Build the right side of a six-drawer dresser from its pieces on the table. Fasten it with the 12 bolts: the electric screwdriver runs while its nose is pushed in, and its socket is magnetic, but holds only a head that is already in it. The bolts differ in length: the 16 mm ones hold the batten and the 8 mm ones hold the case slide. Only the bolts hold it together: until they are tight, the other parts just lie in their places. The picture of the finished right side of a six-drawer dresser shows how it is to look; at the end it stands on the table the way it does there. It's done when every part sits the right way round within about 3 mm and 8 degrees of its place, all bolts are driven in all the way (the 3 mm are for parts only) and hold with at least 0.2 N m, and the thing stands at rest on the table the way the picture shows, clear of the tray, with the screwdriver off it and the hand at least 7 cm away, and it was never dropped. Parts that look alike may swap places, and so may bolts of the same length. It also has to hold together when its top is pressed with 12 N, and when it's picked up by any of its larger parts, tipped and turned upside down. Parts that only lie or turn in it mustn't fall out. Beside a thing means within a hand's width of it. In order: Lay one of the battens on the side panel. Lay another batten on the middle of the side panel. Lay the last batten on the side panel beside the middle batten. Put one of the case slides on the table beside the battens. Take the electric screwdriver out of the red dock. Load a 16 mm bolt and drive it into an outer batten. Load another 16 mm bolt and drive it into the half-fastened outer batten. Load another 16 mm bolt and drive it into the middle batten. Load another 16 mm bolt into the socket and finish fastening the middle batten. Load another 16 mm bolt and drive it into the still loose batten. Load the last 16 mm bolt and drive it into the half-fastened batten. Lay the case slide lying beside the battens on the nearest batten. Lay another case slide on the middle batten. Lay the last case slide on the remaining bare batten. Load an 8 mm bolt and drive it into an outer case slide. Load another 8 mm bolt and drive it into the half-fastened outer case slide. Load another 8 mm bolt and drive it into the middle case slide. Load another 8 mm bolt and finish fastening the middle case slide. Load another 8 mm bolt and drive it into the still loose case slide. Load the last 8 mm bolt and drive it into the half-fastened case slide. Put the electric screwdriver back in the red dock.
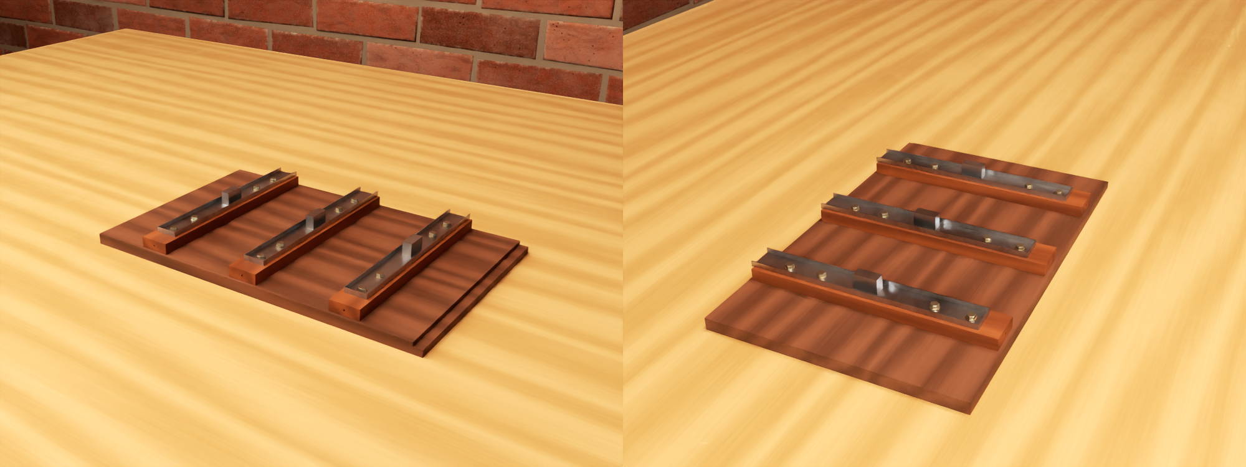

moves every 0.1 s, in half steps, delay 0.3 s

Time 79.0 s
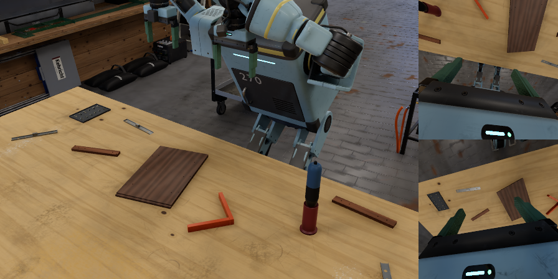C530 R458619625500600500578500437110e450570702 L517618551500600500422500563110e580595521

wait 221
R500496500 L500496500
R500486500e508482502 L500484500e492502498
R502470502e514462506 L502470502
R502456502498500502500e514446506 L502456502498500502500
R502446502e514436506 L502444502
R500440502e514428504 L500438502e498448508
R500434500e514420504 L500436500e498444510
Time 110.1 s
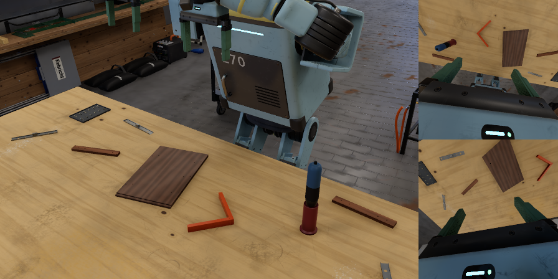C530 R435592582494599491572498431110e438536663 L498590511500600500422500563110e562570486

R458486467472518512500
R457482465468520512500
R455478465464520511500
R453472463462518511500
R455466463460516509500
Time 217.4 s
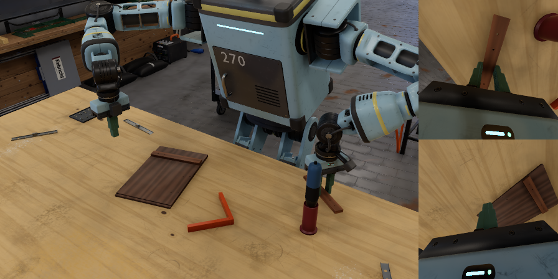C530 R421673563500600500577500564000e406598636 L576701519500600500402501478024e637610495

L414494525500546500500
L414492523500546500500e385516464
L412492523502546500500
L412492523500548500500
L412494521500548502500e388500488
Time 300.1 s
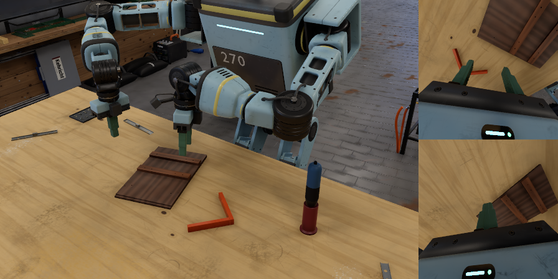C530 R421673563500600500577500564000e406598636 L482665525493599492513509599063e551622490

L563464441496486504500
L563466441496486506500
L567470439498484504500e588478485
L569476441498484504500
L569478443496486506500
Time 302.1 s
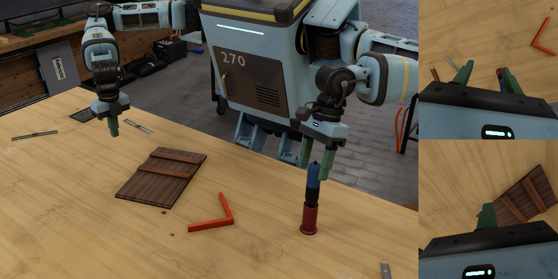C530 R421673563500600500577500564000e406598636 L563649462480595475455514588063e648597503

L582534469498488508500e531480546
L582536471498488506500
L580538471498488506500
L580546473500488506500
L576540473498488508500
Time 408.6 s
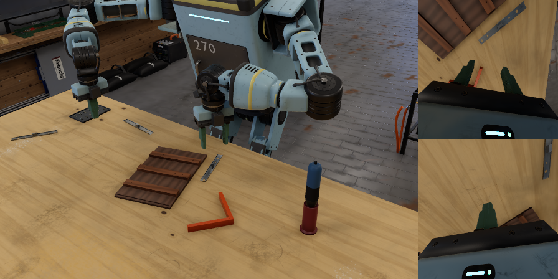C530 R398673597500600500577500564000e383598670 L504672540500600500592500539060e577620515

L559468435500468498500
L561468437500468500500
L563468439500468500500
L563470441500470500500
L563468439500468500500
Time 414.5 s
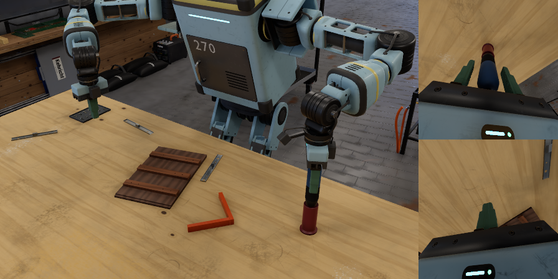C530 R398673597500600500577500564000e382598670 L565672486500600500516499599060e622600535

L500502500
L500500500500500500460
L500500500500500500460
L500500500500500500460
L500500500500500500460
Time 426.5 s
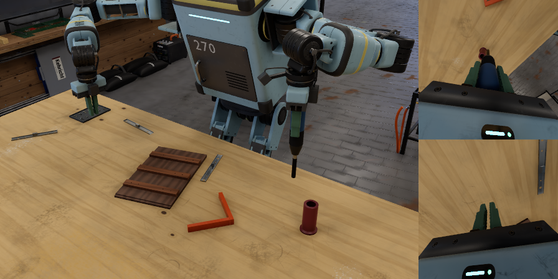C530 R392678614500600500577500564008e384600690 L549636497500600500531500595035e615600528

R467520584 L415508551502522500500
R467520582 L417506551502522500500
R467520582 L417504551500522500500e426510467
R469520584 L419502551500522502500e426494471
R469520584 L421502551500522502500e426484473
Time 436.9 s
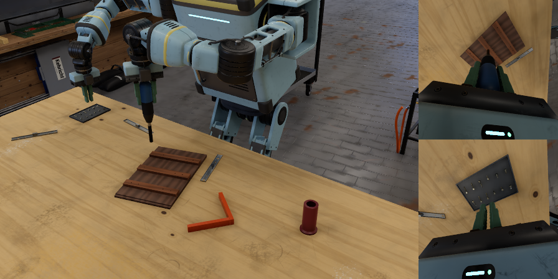C530 R371692672499600500577501563008e404599730 L450645562500600500596500527035e517600525

R478538516502476500500
R478538518502476500500
R484528512500482500500
R490516508500490500500
R496506504
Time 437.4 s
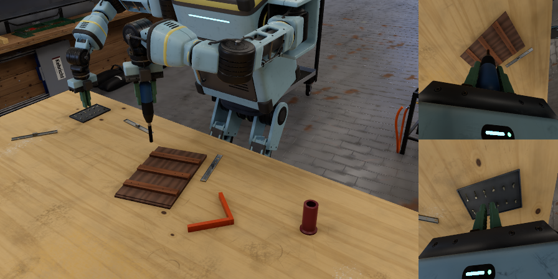C530 R367700675500600501566500575008e402600727 L450645562500600500596500527035e517600525

R498502502500498500500
hold
hold
hold
hold
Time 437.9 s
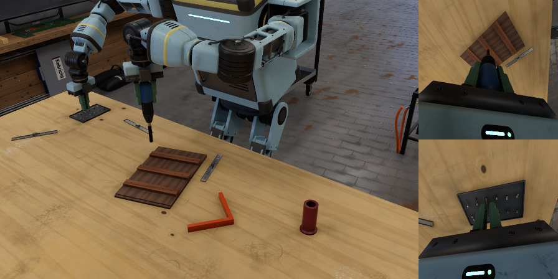C530 R365703676500600501560499580008e400601725 L450645562500600500596500527035e517600525

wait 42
R500502500
R500506500500504500500
R500510500500506500500
R500510500
R500508500498504500500
R500508500
R500510500
R500510498
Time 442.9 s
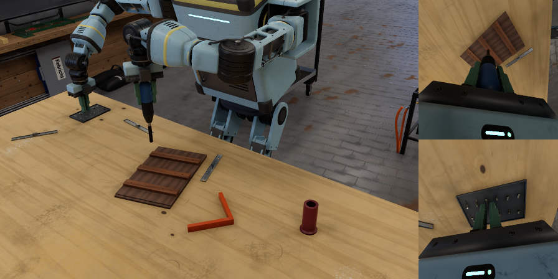C530 R365705676500600501562499578008e400601724 L450645562500600500596500527035e517600525

R500506498
R500504500
R500504502
R500504502
R500504500
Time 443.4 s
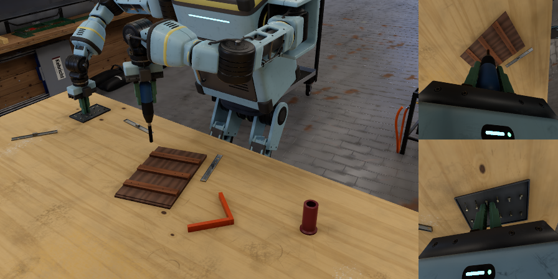C530 R365707676500600500563500577008e399602723 L450645562500600500596500527035e517600525

R500500500
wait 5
R500500500500500500492
hold
hold
hold
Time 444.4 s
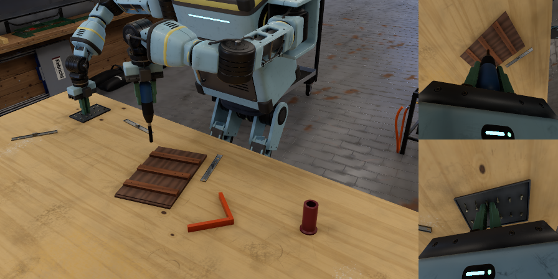C530 R365708676500600500563500577007e399602723 L450645562500600500596500527035e517600525

hold
R500494500
R500488500
R502480500
R502472500
R500480500
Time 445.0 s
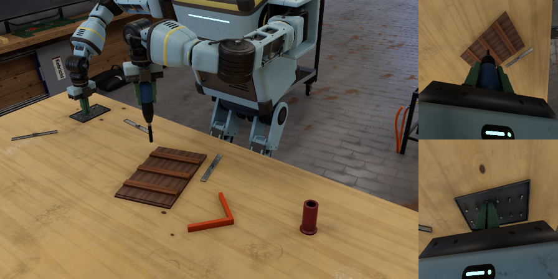C530 R365708676500600500563500577002e399602723 L450645562500600500596500527035e517600525

R500492500
hold
hold
hold
hold
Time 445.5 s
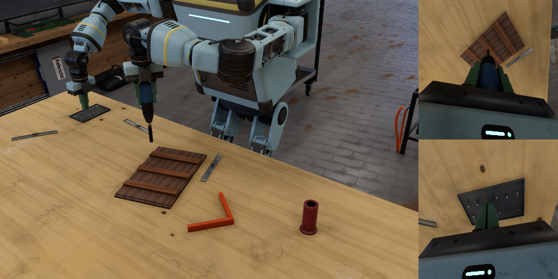C530 R365703676500600500563500577002e401601725 L450645562500600500596500527035e517600525

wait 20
R502498498
R504494496500496498500
R510490486498488496500 L500496502
R522488472494476492500
R535490457492464488500
R545494443488454484500
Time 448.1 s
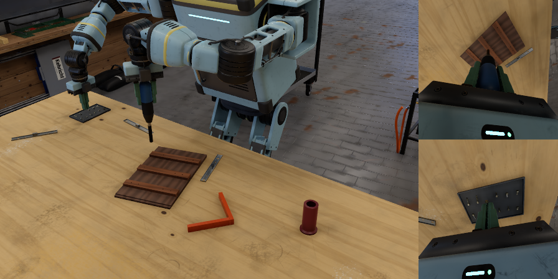C530 R365702675501600499561500579002e401600726 L450645562500600500596500527035e517600525

R551496435484448482500 L500498502
R553496433482444482500
R553496435480444484500
R553494433476446484500 L500498500
R553494431474446484500
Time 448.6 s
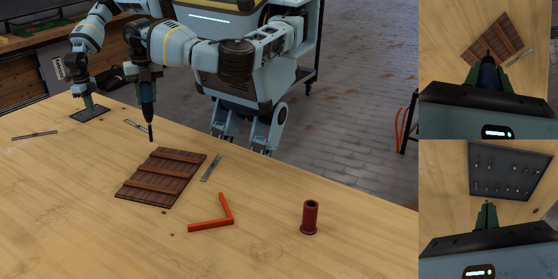C530 R378700659518598491520505598002e397602720 L450645563500600500596500527035e517600525

R551494433472446486500
R551494433470448488500
R551494435468450488500e481508458
R551494437466450488500
R551492433464452489500
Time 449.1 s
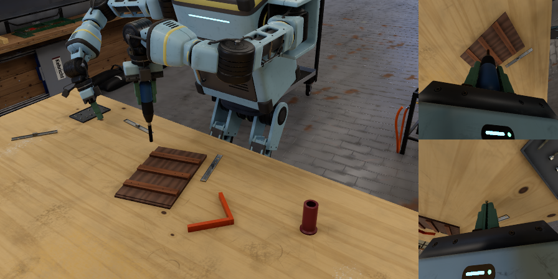C530 R392698640538591482472530591002e391605710 L450645563500600500596500527035e517600525

R553494433462452491500
R553494435458454491500
R553492435458456491500
R553494435456458493500
R551496435454460495500
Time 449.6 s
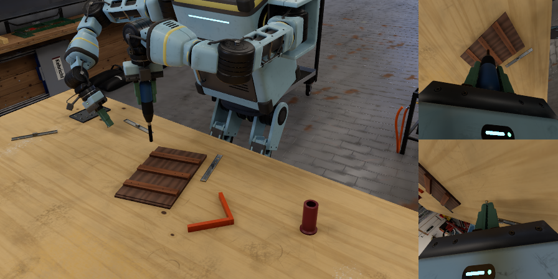C530 R406697621556579474442560555002e387610698 L450645563500600500596500527035e516600525

R551494435452462495500
R551492433452464495500
R553494431450464495500
R551492433448466495500e511542450
R549490435446470497500
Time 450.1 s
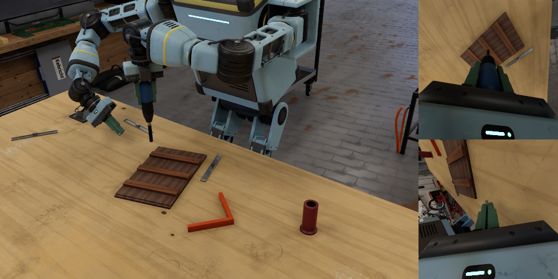C530 R418695605569565468433574506002e386617689 L450645563500600500596500527035e516600525

R549488435444472497500
R551494439444474497500
R551492437442478499500
R551490437442480499500
R551490435442480499500
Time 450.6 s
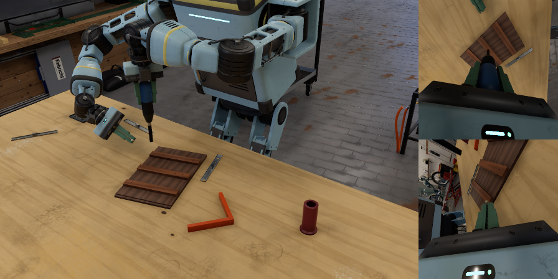C530 R433693585582543463443562446002e390633673 L450645563500600500596500527035e517600525

R549492435440484499500e537548445
R547492439442486499500
R541492447448490501500
R533492458460494501500
R522494472472496500500
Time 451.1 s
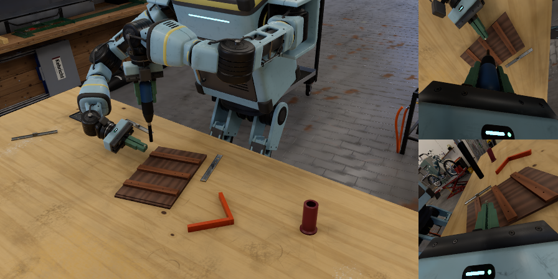C530 R446690567589521460456521413002e400646659 L450645563500600500596500527035e516600525

R512494484484498500500
R504496494
hold
R500500500500498500500
hold
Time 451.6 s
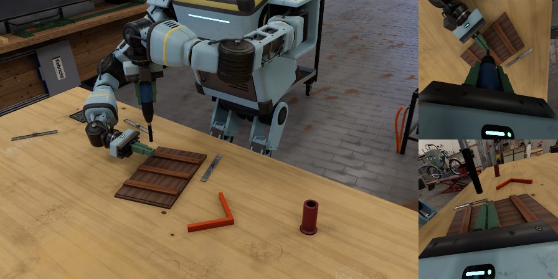C530 R451689560590512459459500409002e405651653 L450645563500600500596500527035e516600525

hold
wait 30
R500496504
R498490506500500502500
R496484508
R496482510
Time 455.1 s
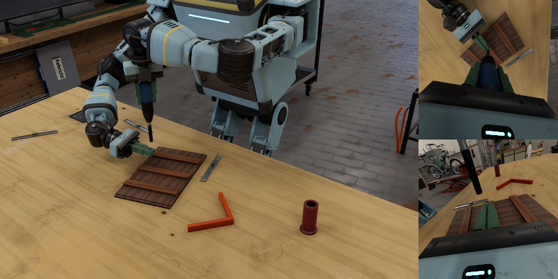C530 R451689560591512460459500409002e405651653 L450645563500600500596500527035e517600525

R498484508
R500484504
R500488502
R500494502
R500496500
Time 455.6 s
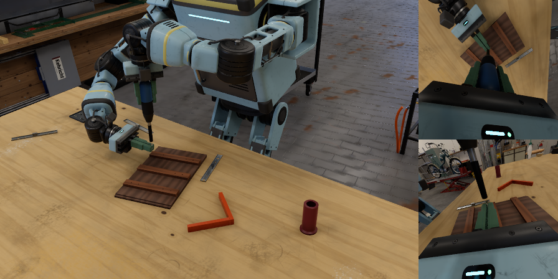C530 R451684562591513460459500409002e403649656 L450645563500600500596500527035e517600525

R500494500
hold
R498496498
R500498496
R502498496
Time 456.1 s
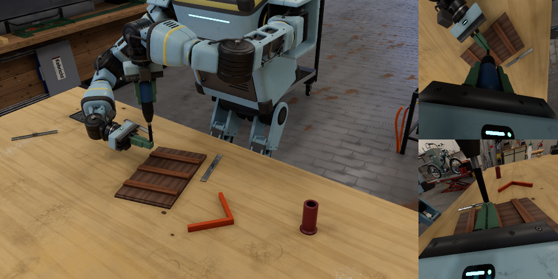C530 R450683562591513460459500409002e402648656 L450645563500600500596500527035e517600525

R504498500
R502498502
R500498504
R498498504
R498498502
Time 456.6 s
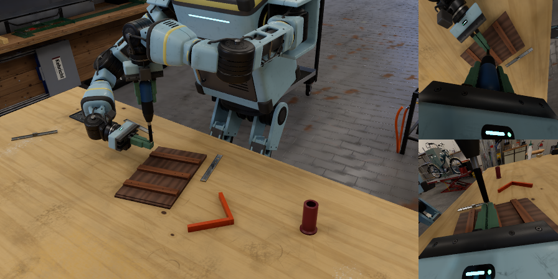C530 R451683562591513460459500409002e402648656 L450645563501600499596500527035e516599525

R496498500498500498500
R498498498
R500498496
L500500500500482498500
R500498500 L500500500502456500500
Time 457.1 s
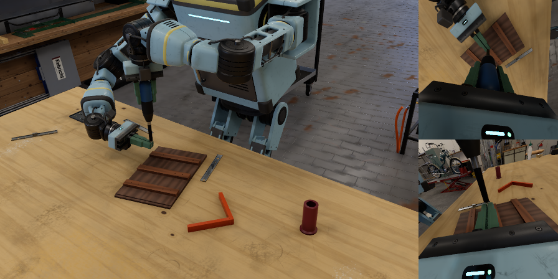C530 R450683562591513460459500409002e402648656 L450645563500600500596500527035e517600525

L500500500502440500500
L500500500500436500500
L498500500500436500500
L500500498502436500500
L500500498502436500500e502498500
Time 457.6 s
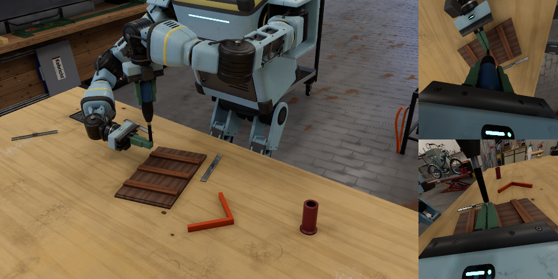C530 R450683562591513460459500409001e402648656 L450644562500600500582500558035e516600525

L500502498500436500500
L500500500500436500500
R502500502 L500502500500436500500
L500500500500452500500
L500500500500480500500
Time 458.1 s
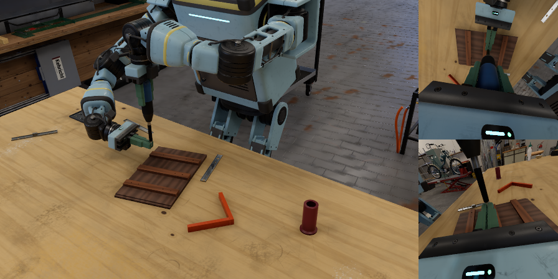C530 R450683562591513460459499409001e403648656 L449644562500600500539500592035e517600525

L500500500500496500500
hold
hold
hold
hold
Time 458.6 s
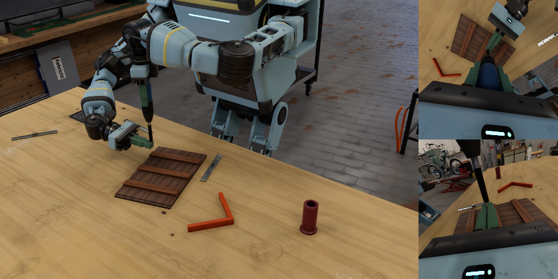C530 R450683562591513460459500409001e403648656 L450645562500600500507500600035e517601526

hold
hold
R500496500
R500496500500500500500 L500500500500504500500
L500500500500524500500
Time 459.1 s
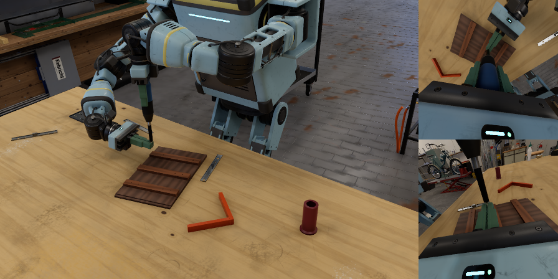C530 R450683562591513460459500409001e403648656 L449645562500600500507500600035e516601526

L500502502500546500500
L500502502500554500500e500494498
L500502502500556500500
L500500502500556500500
L500498500500550500500
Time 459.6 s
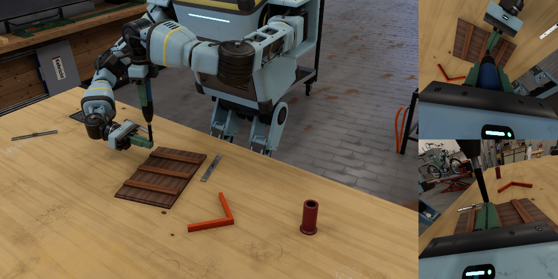C530 R450683562591513460459500409001e402648656 L449645562500600500530500595035e516600526

L500500500500528500500
L500502500500508500500
hold
hold
hold
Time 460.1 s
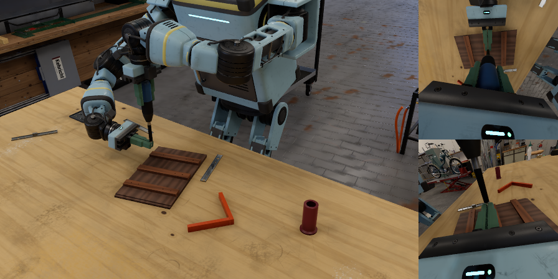C530 R450683562591513460459500409002e402648656 L449644562500600500564500577035e516600526

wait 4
R502498502
L500500500500482502500
L500500500500458502500
R500498500 L500502498500446502500
L498502498500444500500e500498500
L498500498500446500500
